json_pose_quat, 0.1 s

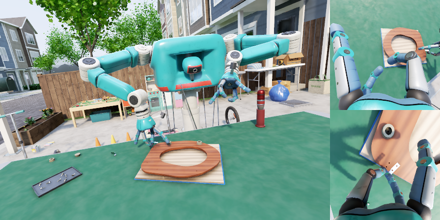R 375 -302 47, 4 13 -99, 83 -55 -4, 0, tips 0 -5 124, 84 0 117, 0 8 123, -86 0 116. L 444 35 213, 54 -45 -71, 16 -77 62, 18, tips 0 16 111, 95 0 110, 0 -15 111, -96 0 109. Base. Camera 1107 -313 382, -96 12 -25, 15 98 -12
{"right": {"position": [0.375, -0.302, 0.047], "rotation": [0.047, -0.879, -0.472, -0.051], "gripper": 0.000, "thumb": [0.000, -0.005, 0.124], "index": [0.084, 0.000, 0.117], "middle": [0.000, 0.008, 0.123], "ring": [-0.086, 0.000, 0.116]}, "left": {"position": [0.444, 0.035, 0.213], "rotation": [0.295, 0.908, 0.168, 0.245], "gripper": 0.018, "thumb": [0.000, 0.016, 0.111], "index": [0.095, 0.000, 0.110], "middle": [0.000, -0.015, 0.111], "ring": [-0.096, 0.000, 0.109]}, "base": [0.000, 0.000, 0.000]}

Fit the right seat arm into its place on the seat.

{"right": {"position": [0.372, -0.308, 0.032], "rotation": [0.034, -0.859, -0.508, -0.055], "thumb": [0.000, 0.001, 0.121], "middle": [0.000, 0.000, 0.119]}, "left": {"index": [0.096, 0.000, 0.109]}}
